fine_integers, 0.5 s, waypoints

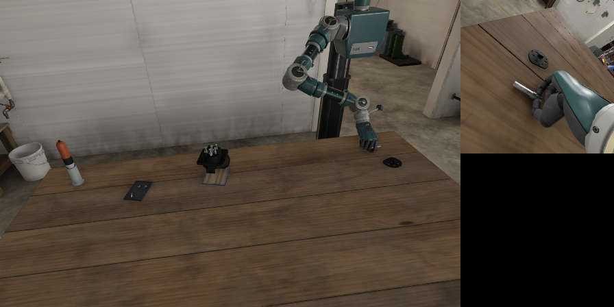R 481 -86 -5, 1 0 -100, 100 9 1, 0, tips 18 36 105, 19 56 106, 7 45 63, -10 42 57, -22 42 51. Base. Camera 1511 -804 761, -83 6 -56, 11 99 -6
48103,-8566,-547,21177,23187,116,0,1772,3588,10542,1902,5649,10631,655,4475,6274,-1028,4156,5679,-2153,4158,5135,0,0,0

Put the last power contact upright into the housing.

48089,-8452,166,21198,23256,-54,0,1837,3827,10406,1901,5367,10567,655,4482,6370,-1060,4182,5667,-2112,4159,5113,0,7,-2
